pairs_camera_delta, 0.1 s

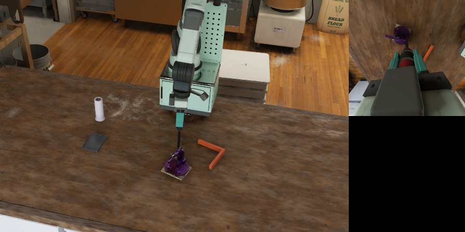R 21 17 1646, -5 80 59, 4 -59 81, 37. Camera 1228, 3 -80 -59

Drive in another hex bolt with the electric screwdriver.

position x=+1 y=+6 z=+4 rotation rx=-0.2 ry=+0.4 rz=+0.6 grip=-37
